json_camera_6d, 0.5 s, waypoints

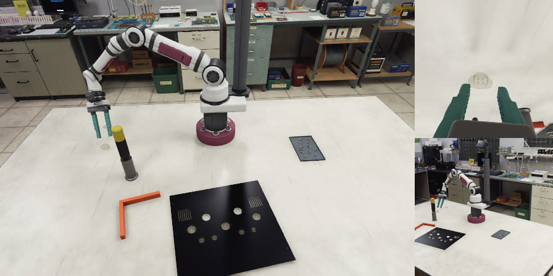R -428 -15 1042, 17 98 8, 99 -17 -1, 36. Camera 675, -3 -78 -62
{"arm": {"position": [-0.428, -0.015, 1.042], "rotation": [-0.003, -0.083, 0.997, 0.986, -0.166, -0.011], "gripper": 0.036}}

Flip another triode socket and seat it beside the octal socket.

{"arm": {"position": [-0.425, 0.000, 1.058], "rotation": [0.012, 0.132, 0.991, 0.999, -0.037, -0.007], "gripper": 0.036}}
